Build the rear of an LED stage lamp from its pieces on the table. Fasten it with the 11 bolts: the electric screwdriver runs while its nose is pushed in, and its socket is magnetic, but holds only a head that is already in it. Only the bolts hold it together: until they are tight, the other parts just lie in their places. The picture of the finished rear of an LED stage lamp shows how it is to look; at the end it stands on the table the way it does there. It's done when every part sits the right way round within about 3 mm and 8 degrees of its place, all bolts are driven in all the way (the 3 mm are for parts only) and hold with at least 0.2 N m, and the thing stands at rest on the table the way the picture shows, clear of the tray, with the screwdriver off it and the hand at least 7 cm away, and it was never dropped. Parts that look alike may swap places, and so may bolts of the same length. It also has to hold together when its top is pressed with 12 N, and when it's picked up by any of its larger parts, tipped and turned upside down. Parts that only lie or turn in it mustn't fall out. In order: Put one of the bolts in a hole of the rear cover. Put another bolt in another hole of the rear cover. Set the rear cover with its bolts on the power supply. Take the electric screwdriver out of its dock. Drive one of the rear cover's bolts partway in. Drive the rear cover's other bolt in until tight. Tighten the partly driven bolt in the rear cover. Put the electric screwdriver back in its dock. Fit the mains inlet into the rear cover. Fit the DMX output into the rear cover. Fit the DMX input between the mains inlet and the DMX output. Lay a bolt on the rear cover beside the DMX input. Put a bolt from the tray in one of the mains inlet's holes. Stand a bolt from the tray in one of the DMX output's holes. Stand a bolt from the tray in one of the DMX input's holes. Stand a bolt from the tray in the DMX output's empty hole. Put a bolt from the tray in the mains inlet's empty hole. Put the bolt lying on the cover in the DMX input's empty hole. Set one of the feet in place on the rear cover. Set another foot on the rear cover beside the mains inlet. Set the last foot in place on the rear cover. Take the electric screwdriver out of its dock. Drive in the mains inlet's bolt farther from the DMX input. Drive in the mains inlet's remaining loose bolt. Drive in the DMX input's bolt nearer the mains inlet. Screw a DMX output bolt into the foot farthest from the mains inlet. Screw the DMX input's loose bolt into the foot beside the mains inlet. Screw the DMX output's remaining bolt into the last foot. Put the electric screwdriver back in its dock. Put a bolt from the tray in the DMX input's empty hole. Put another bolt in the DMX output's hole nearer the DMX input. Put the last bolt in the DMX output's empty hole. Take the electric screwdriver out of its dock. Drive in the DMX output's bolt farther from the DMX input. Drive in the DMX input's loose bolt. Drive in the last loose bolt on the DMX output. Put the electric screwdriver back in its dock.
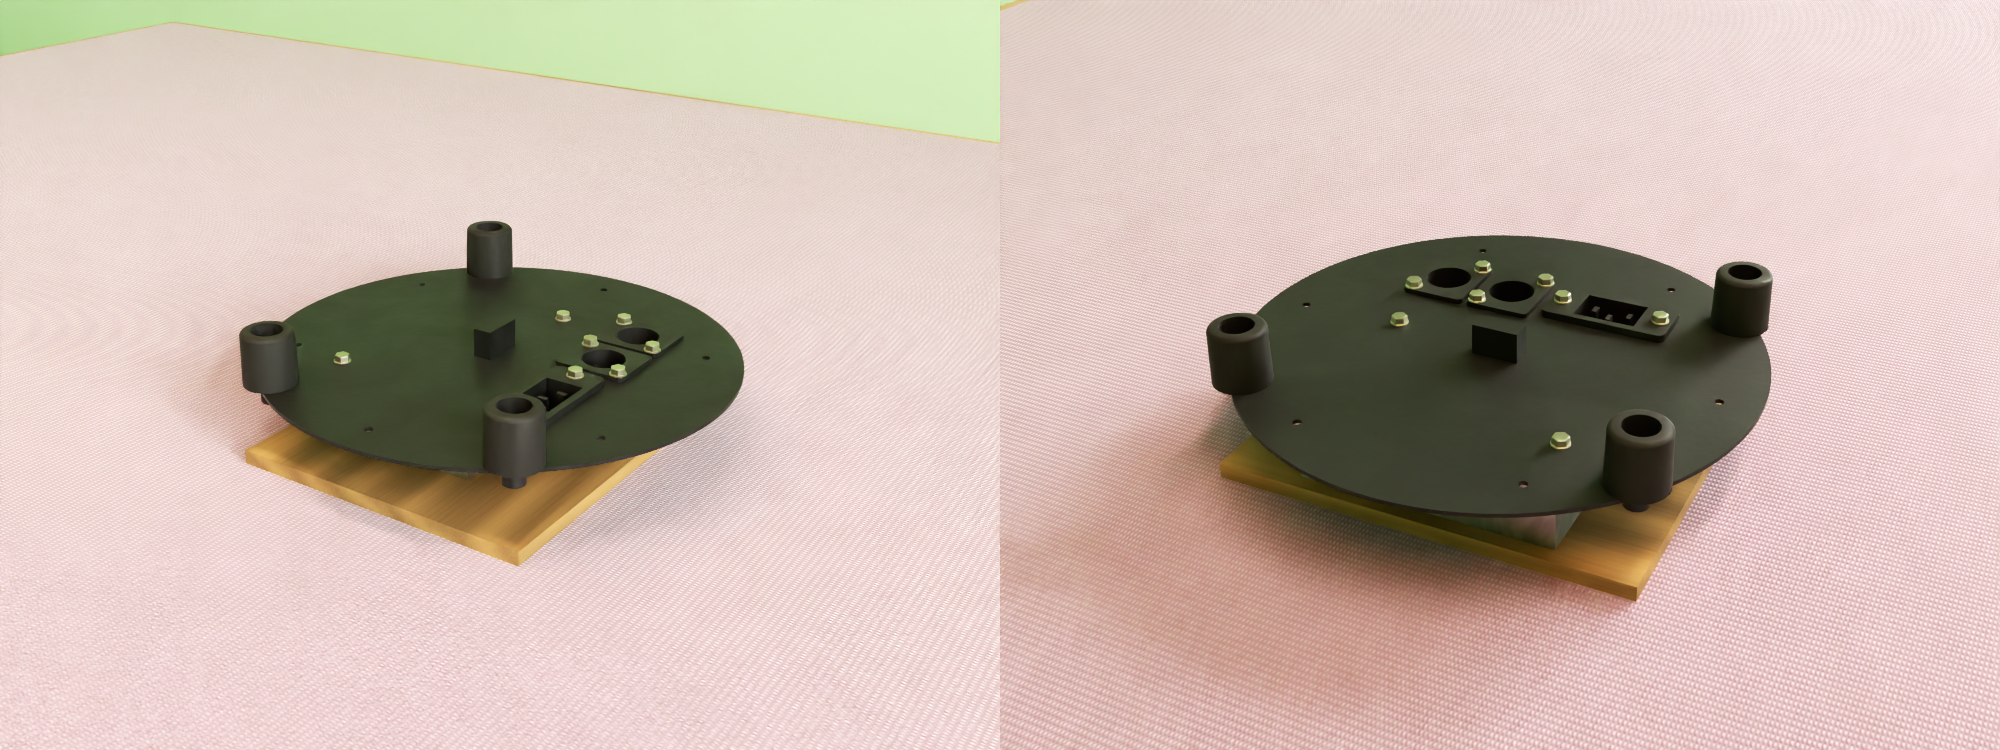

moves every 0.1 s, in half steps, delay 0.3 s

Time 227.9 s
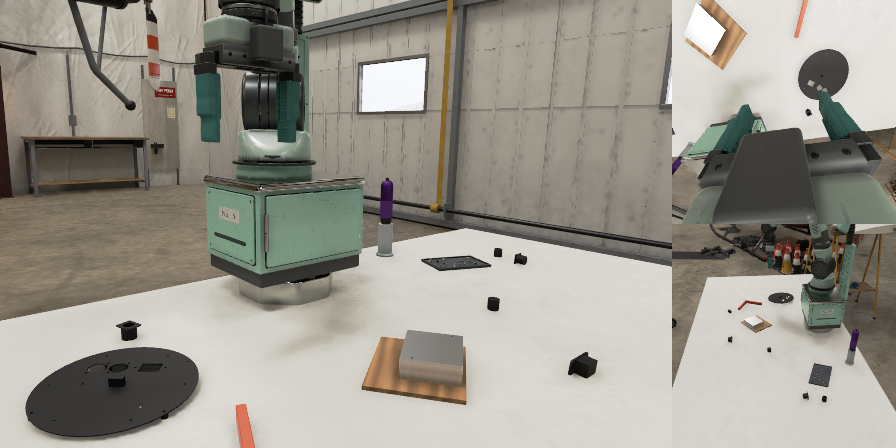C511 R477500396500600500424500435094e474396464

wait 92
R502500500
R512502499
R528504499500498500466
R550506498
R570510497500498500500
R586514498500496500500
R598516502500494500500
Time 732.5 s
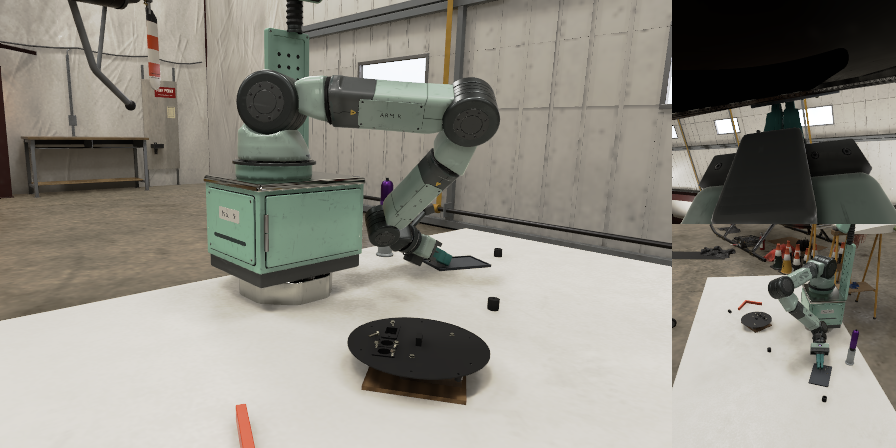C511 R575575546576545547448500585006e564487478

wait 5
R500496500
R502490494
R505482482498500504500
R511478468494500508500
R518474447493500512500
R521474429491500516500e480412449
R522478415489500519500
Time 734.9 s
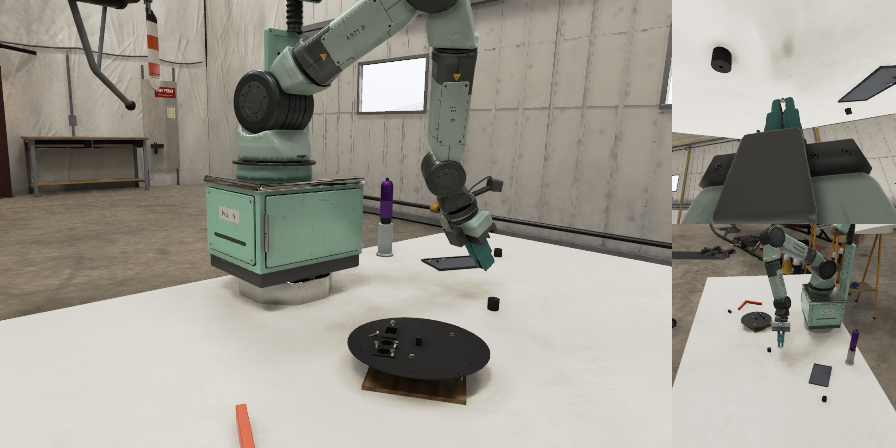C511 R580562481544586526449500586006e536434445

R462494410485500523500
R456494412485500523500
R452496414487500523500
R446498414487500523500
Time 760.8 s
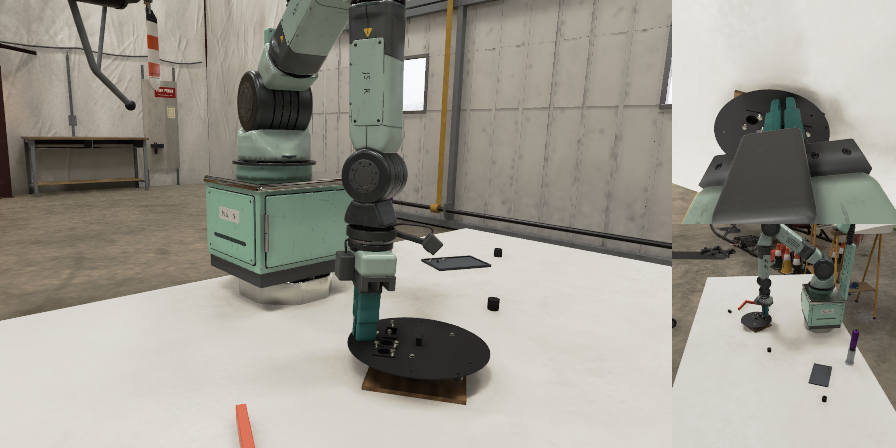C511 R514570414496600499478500598008e510430425

hold
hold
hold
R500500500500500500497
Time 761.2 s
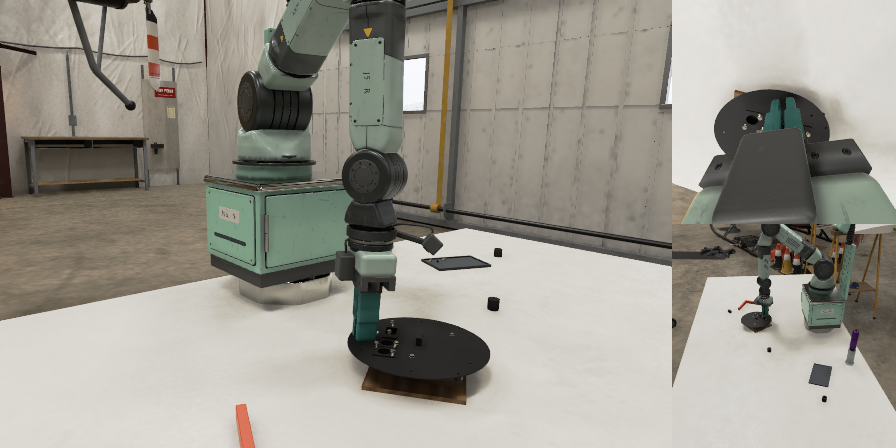C511 R514570414496600499478500598008e510430425

hold
hold
R500500500500500500497
hold
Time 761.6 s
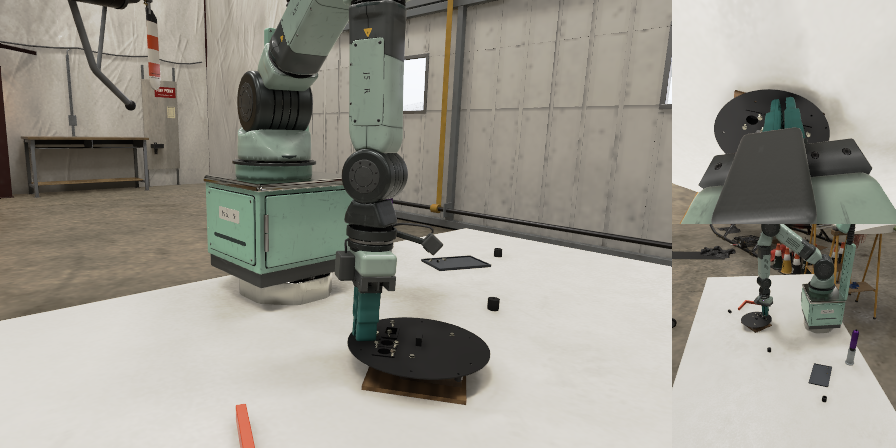C511 R514570414496600499478500598003e510430425

hold
R500500500500500500506
hold
hold
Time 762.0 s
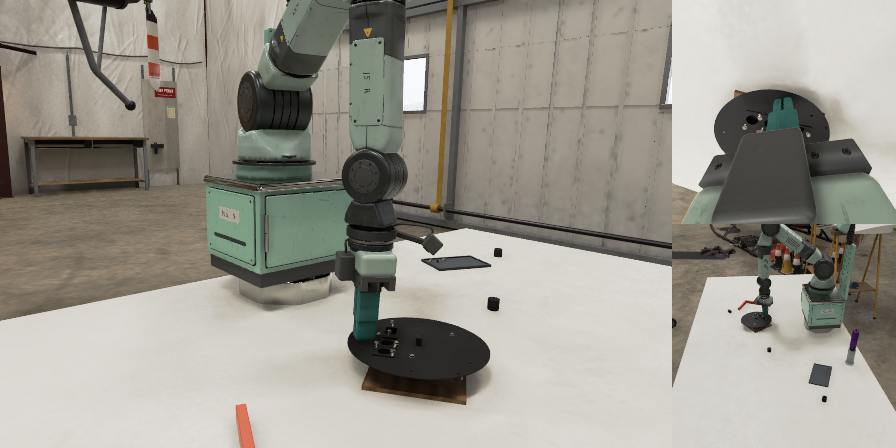C511 R514570414496600499478500598002e510430425

hold
hold
hold
hold
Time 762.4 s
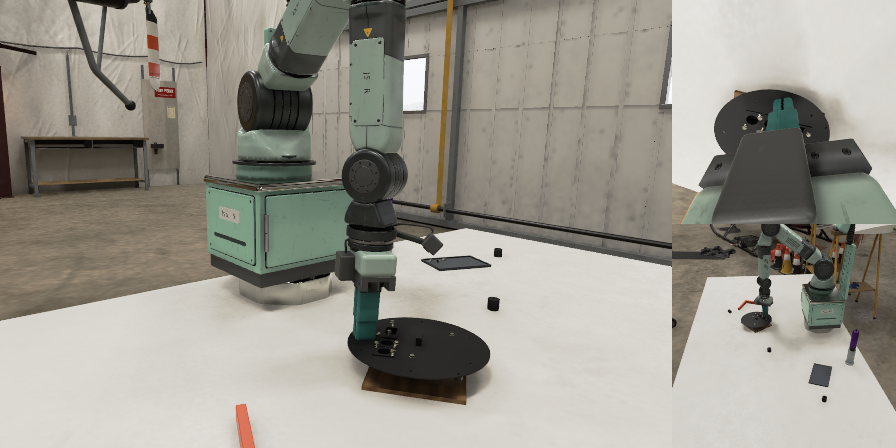C511 R514570414496600499478500598002e510430425

hold
hold
hold
hold
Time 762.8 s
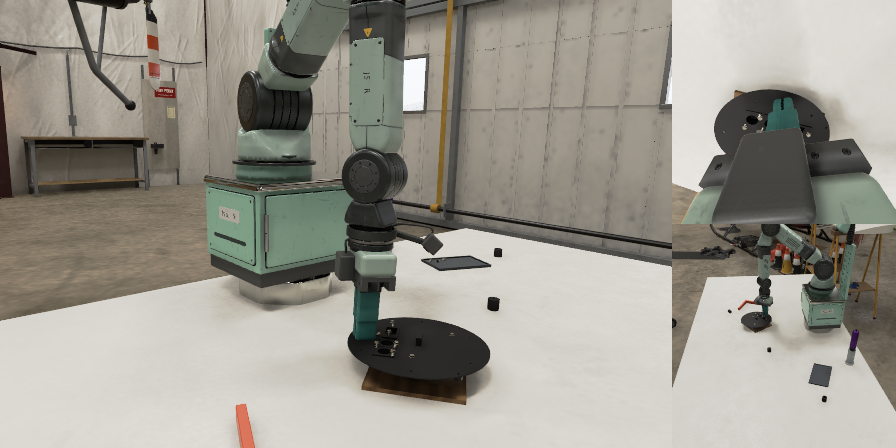C511 R514570414496600499478500598002e510430425

hold
hold
R500498500
R500496500
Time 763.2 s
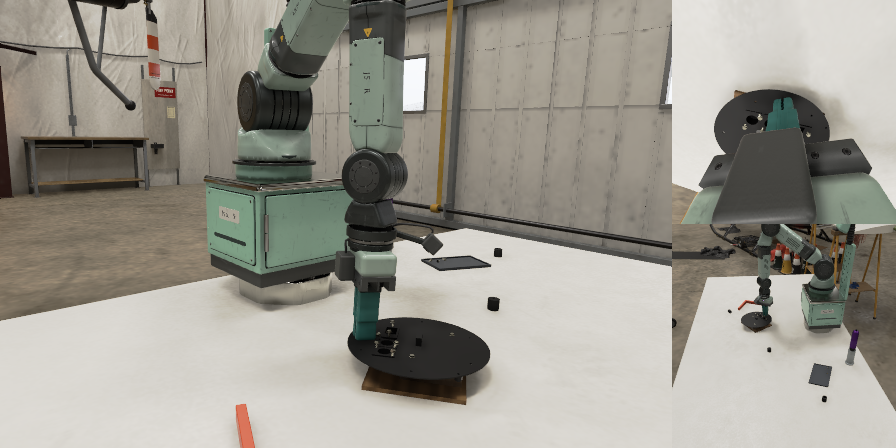C511 R514570414496600499478500598002e510430425

R500494500
R498494500
R500494500
R500496500
